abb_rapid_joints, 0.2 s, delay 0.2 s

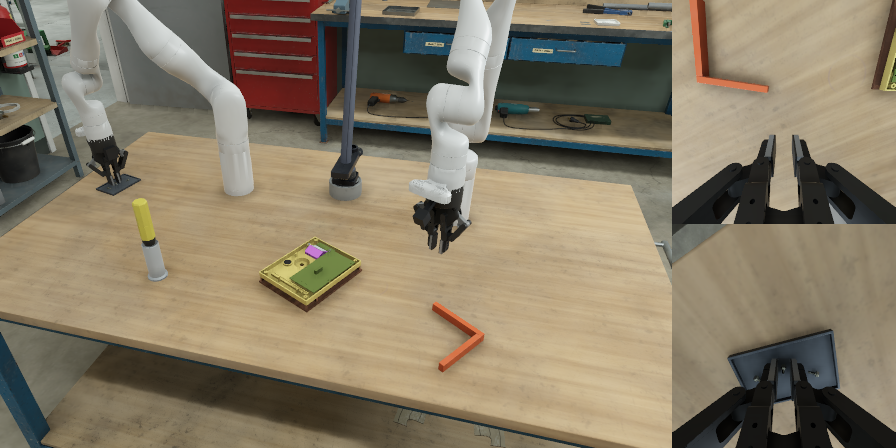R joints -56 42 32 114 -34 35 -8, 133 -726 29, -4 2 -100, -88 48 4, 13. L joints -7 17 -12 120 6 42 17, 401 312 150, 2 0 -100, -44 -90 -1, 18. Camera 1350 345 812, -80 -22 -55, -26 96 -1
T_ROB_R: MoveAbsJ [-56.3,41.8,32.2,114.1,-33.9,35.1,-7.7], vmax, fine, tool0;
T_ROB_R: g_MoveTo 13.2;
T_ROB_L: MoveAbsJ [-7.0,17.5,-12.3,119.8,5.7,42.5,17.0], vmax, fine, tool0;
T_ROB_L: g_MoveTo 18.0;

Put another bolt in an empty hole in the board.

T_ROB_R: MoveAbsJ [-56.8,42.1,32.3,113.3,-33.8,35.6,-7.6], vmax, fine, tool0;
T_ROB_L: MoveAbsJ [-7.2,17.6,-12.4,119.7,5.5,42.6,17.3], vmax, fine, tool0;
